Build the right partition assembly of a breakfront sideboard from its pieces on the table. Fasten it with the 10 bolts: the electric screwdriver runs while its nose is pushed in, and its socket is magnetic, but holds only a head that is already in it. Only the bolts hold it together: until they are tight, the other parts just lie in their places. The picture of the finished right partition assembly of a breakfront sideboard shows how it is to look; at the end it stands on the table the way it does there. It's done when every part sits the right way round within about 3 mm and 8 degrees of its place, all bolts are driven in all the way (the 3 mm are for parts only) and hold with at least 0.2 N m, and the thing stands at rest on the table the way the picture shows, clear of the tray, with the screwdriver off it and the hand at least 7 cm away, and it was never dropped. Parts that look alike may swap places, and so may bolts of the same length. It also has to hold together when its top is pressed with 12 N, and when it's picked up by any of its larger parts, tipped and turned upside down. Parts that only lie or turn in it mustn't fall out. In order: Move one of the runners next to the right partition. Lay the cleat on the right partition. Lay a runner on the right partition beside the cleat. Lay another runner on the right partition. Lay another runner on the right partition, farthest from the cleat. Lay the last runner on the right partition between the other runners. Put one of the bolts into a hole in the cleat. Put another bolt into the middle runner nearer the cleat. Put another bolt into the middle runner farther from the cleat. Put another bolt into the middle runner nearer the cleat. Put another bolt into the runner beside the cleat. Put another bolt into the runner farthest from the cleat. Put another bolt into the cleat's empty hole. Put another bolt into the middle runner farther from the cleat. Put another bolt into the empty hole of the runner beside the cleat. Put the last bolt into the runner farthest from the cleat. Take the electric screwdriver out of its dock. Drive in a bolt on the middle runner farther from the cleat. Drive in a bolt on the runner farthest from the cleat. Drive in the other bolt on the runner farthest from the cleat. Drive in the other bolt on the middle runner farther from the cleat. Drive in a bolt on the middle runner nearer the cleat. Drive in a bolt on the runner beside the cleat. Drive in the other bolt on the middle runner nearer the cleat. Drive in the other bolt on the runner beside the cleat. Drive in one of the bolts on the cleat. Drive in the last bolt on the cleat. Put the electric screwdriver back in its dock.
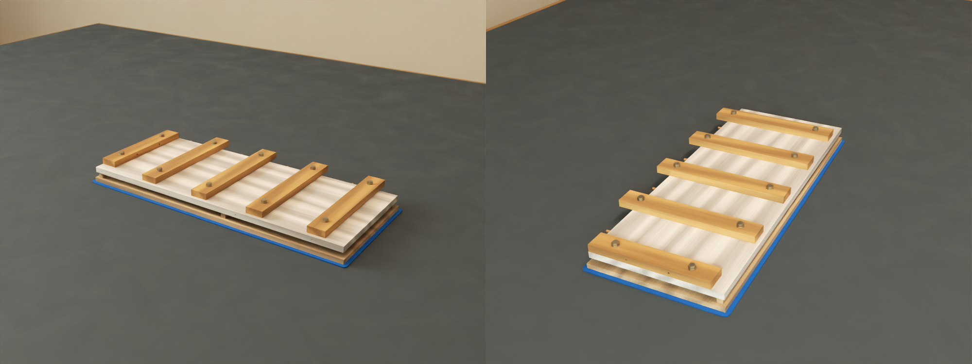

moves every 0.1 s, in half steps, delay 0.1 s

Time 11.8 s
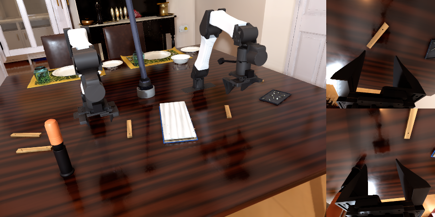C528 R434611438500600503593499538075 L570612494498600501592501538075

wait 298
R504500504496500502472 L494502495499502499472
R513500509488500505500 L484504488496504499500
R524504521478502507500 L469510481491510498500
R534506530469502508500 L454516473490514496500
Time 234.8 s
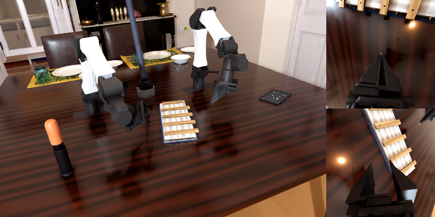C528 R472618469557567548582451471045 L540624491470590469482526595006

R484488515557534521500 L407492469526482537500
R484490512555534522500 L415496476525486532500
R486490509549530520500 L431508484523490525500
R488492505544526517500 L446522492518492519500
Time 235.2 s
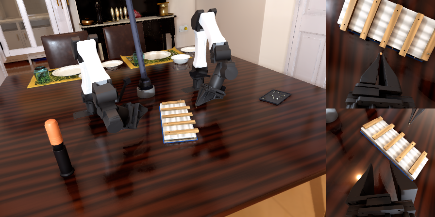C528 R469615472560557556577477441045 L523623486453586479468505594006

R490492502538522515500 L466526494511494512500
R493494502532520512500 L481526494
R495496503526516510500 L490522499
R495496503522512509500 L492516503
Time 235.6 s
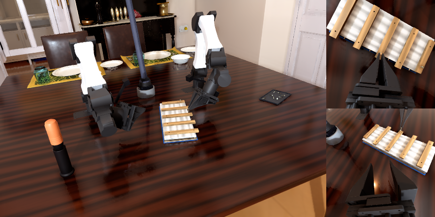C528 R468613472563551559570496428045 L519627484449584482464498593006

hold
hold
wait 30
L496508502504498504500
L497508500507496504500
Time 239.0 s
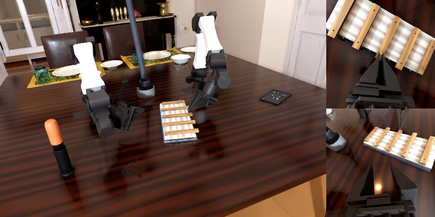C528 R468613472564549559568502426045 L518627485449584482464498593006

L494510500509496505500
L494508500509496505500
L496508499506496505500
L496506499504498504500
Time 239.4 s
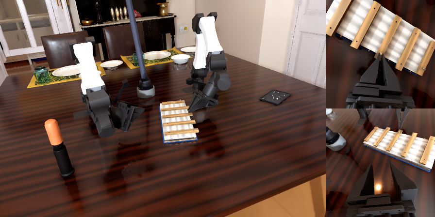C528 R468613472564549559568502426045 L518629485448584484462494592006

hold
L496504499503500503500
hold
hold
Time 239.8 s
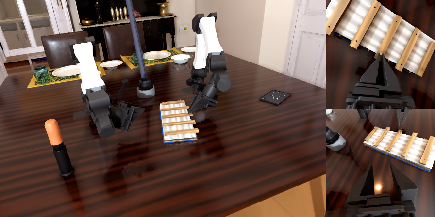C528 R468613472564549559568502426045 L518630485447584485462493592006

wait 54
R499500501507502501500
hold
hold
hold
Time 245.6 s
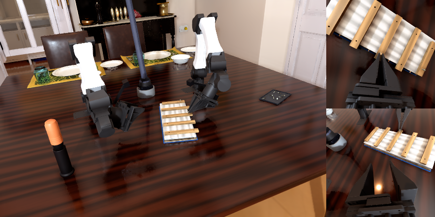C528 R467613472563549560567502426045 L518630485447584485462493592006

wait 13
L497502500503500503514
L497502500503500503508
hold
hold
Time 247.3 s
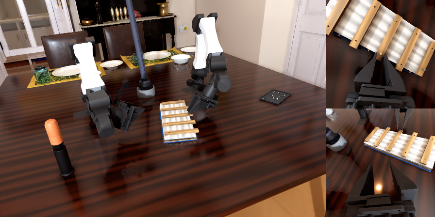C528 R467613472563549560567502426045 L518630485447584485462492592014

L496494499
L496476496499500501500
L500456494494500500500
L514444496490502496500
